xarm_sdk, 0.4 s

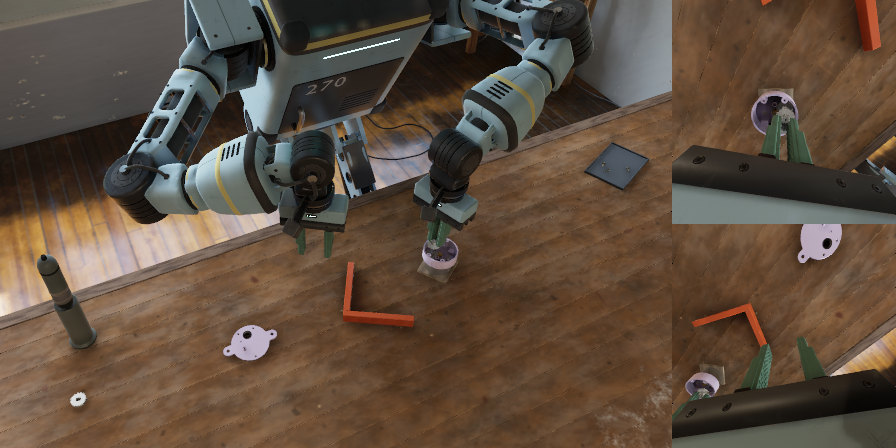R 448 -234 892, 0 0 -100, -57 -82 0, 36. L 484 11 842, -1 -2 -100, -94 -34 2, 10. Base. Camera 1136 -537 1727, -62 31 -72, 44 90 1
right.set_servo_cartesian([448.3, -234.5, 892.3, 179.9, 0.2, -34.8])
right.set_gripper_position(281)
left.set_servo_cartesian([484.0, 10.9, 841.7, 179.1, -1.1, -69.9])
left.set_gripper_position(78)
base.move(0.0, 0.0, 0.0)

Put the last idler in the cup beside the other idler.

left.set_servo_cartesian([485.1, 9.0, 838.0, 179.1, -1.1, -69.9])
left.set_gripper_position(4)
